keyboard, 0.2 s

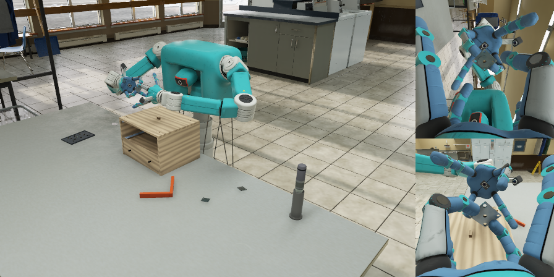R -317 494 1576, 71 0 -70, -49 71 -50, 21, tips 0 -18 111, 86 0 116, 0 17 111, -86 0 116. L -290 493 1551, -71 0 70, -50 -70 -51, 58, tips 0 36 121, 87 0 116, 0 -35 122, -86 0 116. Base. Camera 1588, 0 43 90, 100 0 0

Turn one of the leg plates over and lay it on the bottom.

R> x14 L> a4 w3 x50 thumb 0 -20 -9 index -2 0 3 middle 0 27 -14 ring 4 0 3
